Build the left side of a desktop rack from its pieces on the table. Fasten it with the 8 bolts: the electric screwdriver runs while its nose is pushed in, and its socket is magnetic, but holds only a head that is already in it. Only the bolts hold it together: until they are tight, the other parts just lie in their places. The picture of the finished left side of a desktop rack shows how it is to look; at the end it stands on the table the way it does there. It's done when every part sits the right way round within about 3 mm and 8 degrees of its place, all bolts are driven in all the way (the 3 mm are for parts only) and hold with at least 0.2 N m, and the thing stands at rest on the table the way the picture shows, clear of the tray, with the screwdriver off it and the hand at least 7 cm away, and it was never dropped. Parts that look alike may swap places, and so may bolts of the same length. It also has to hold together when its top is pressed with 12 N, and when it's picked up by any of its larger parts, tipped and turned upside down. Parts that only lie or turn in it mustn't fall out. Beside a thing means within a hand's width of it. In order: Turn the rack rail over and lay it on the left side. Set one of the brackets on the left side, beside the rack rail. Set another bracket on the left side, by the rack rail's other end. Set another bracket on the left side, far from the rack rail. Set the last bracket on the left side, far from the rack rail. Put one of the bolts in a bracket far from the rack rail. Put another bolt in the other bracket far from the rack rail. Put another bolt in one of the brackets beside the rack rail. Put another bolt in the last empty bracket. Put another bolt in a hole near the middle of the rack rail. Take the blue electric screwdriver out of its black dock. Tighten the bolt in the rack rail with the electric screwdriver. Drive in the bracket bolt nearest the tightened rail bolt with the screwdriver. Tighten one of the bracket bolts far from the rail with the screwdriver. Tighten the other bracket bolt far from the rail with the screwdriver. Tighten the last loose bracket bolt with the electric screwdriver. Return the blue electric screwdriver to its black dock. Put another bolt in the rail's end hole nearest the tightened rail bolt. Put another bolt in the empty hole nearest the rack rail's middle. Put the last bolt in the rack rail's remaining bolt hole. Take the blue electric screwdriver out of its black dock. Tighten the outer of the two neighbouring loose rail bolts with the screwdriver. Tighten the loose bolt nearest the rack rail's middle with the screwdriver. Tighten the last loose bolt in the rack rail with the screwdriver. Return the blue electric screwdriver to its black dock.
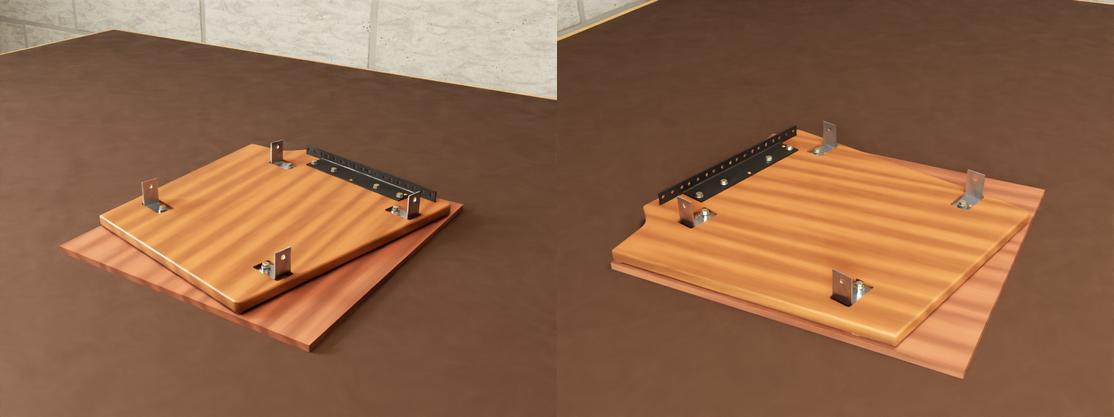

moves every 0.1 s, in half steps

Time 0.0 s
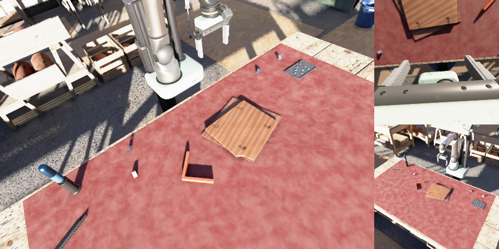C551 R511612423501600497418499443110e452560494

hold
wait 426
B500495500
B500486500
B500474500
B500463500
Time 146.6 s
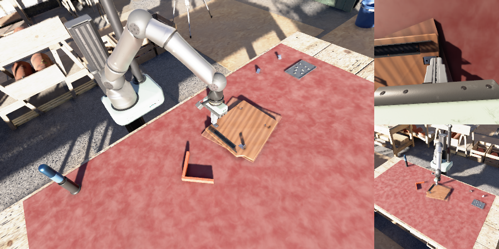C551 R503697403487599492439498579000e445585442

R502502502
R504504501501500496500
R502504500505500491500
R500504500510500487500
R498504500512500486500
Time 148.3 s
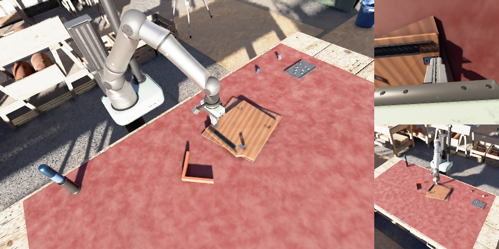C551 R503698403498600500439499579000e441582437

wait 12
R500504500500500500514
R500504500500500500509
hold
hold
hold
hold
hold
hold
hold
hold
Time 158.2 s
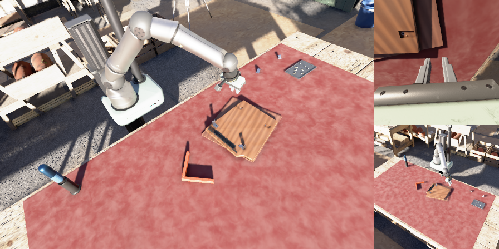C551 R537688445518594528428494570027e446586441

R560498577514494486500
R562494579512494486503
R562494579512494486500
R562494577514494486503
R562498573514494486500
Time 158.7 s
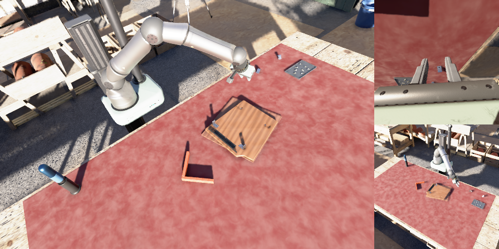C551 R554686467527587541424494564033e454594444

R562504575512496484503
R560504575512496484500
R560502573514496484503
R559502571514494484500
R559502569512494484500
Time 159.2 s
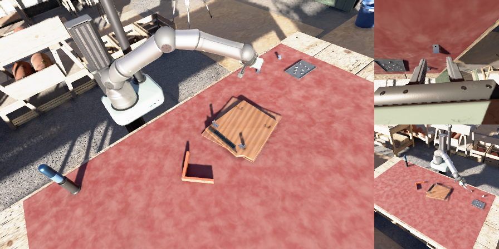C551 R571687488537577552420498560039e464607447

R547514557509496489500
R534532544507498491500
R519536524
R505528509502500498504
R499516504
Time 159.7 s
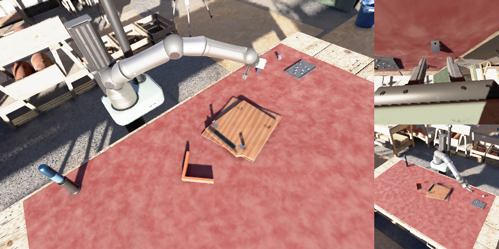C551 R577694496540573556419499558043e470618450

R500510500
R500504500500500500497
hold
hold
R500500500
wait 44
R500500500500500500497
R500510500
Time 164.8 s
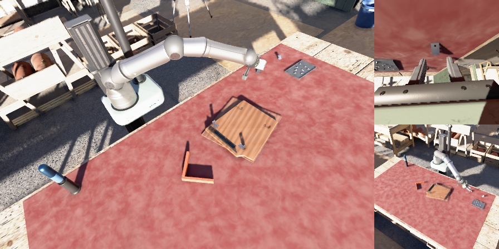C551 R577695496540573556419499558038e470618450

R502524502500502500497
R502528504500502500497
R502524502500500500497
R502518500500500500497
R502514500500500500497
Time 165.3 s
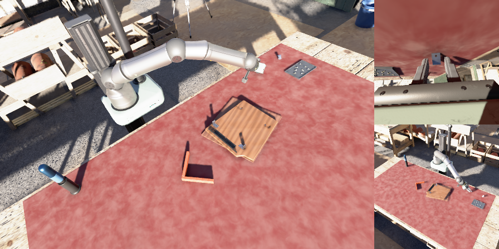C551 R578702496540573556419499559031e471622450

R500508502500500500497
R500506502
hold
hold
R500502500500500500497
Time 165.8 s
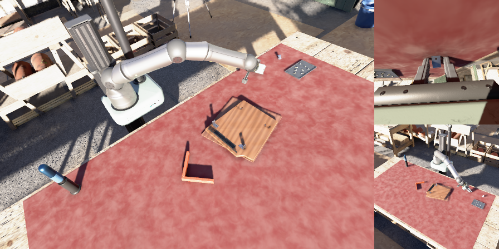C551 R578703497540573556419499559028e472623450

hold
R500500500500500500497
hold
R500500500500500500497
hold
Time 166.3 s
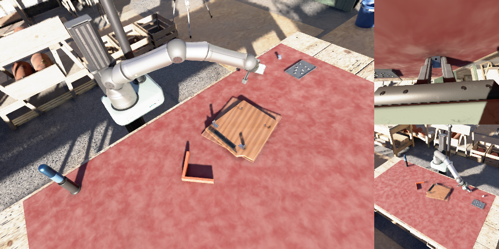C551 R578703497540573556419499559019e472623450

R500500500500500500497
hold
R500500500500500500497
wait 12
R500496500498498500500
R500488498491490505500
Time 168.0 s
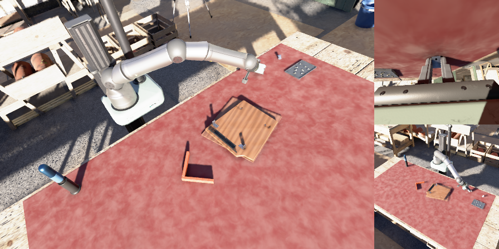C551 R578702497538574555418500557016e472623451

R502480500485482508500
R502476502481474510500
R498474500475470509500
R498480500467470496500
R500488502460470483500
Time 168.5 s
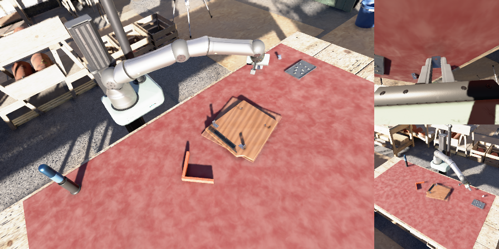C551 R578696496524587543406509534016e474629461

R502496502457472475500
R502500500454472472500
R502500500452470472500
R502500502450470474500
R502502502451472478500
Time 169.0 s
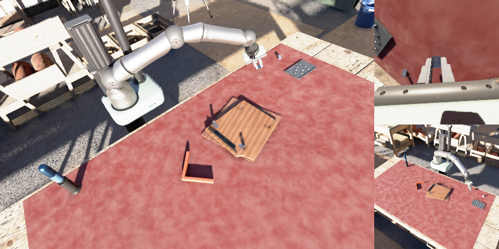C551 R580695496540591511409540495016e470618473

R502502502449472480500
R502502502447472482500
R500500500448472484500
R500502500446474487500
R500502500444474489500
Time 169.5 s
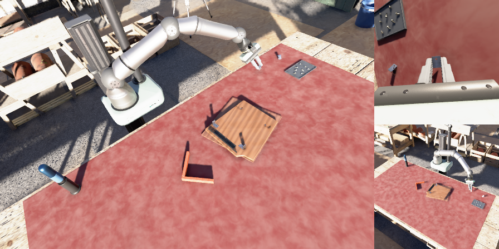C551 R580695496554581479422539451016e464616489

R502502502442476491500
R502500500443478493500
R500500502443478495500e485532558
R500500500445480497500
R500504500454486500500
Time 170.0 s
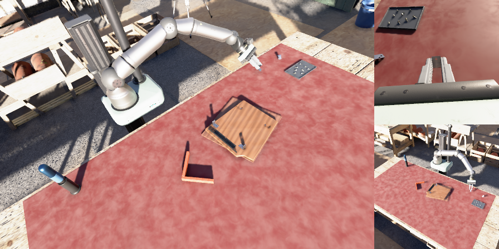C551 R581694497565561454437508423016e459623506

R500506504466492500500
R500512504482496498500
R496518502
R494516503500500500500
R493512505
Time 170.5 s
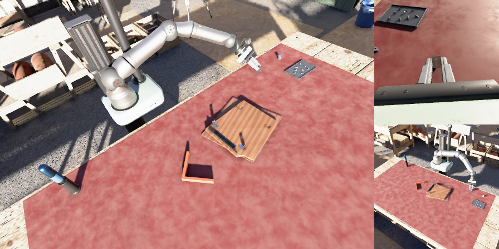C551 R580697498567554449440499420016e458629511

R491516505
R491518505
R494512503
R496510502
hold
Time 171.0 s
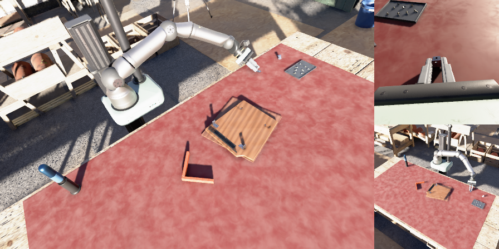C551 R579700499566555449440499420017e457630513

hold
hold
hold
hold
R500500500500500500513
hold
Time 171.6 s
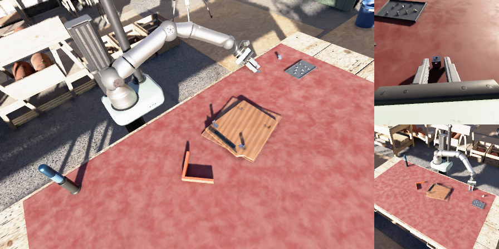C551 R579700499566555449439499420029e458630513

hold
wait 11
R500496500
R500486500
R500474500
R498466500
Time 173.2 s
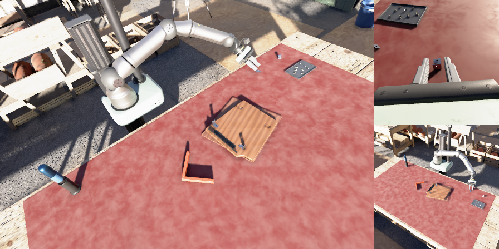C551 R579696499566555449440499420029e457628512

R498464500
R500470500
R500484500
R500490500
R500492500
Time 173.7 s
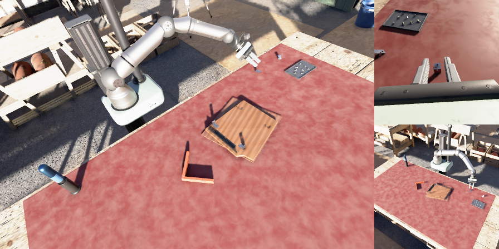C551 R579690499566555449440499420029e456623512

hold
hold
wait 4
B500503500
B500510500
B500521500
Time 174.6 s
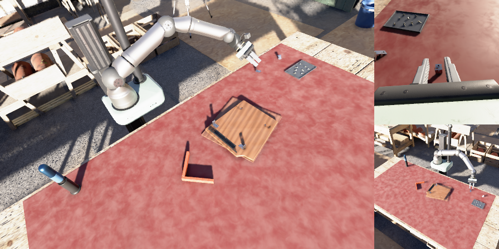C551 R580689500566555449439499420029e457623513

B501533500
B501543500
B500551500
B500557500
B500562499
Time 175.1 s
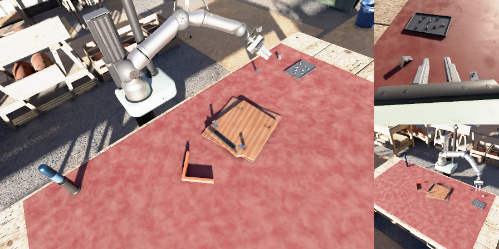C551 R600690514566555449440499420029e477623526

B500565499
B501565500
B501562500
B500559500
B500554500
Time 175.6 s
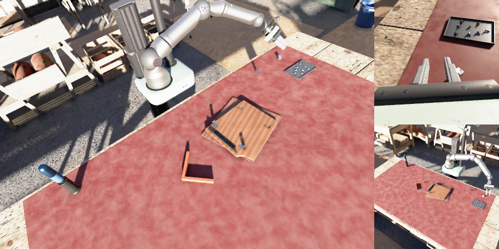C551 R629690533566555449439499421029e507623546

B500546500
R500498500 B500537500
B500528500
B500517500
hold
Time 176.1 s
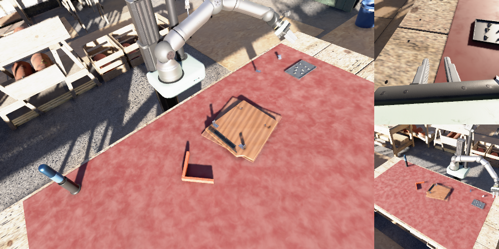C551 R645690544566555449439499421029e522623557

hold
hold
hold
hold
hold
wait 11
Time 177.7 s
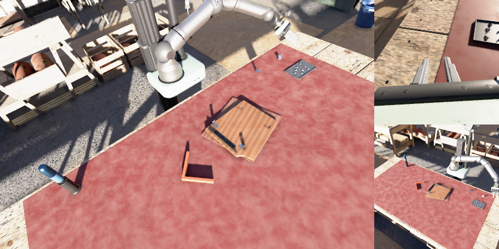C551 R645689544566555449439499420029e522623557

R498500498502500500500
R489500491508504501500
R476498483516510500500
R458498471528518500500
R441498461536524501500
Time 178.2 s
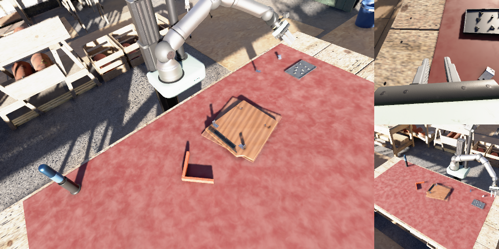C551 R637689539561563452432512428029e520616555

R436498458541530503500
R437500462541532503500
R436500458541534505500
R432500456539536507500
R432502456537536507500
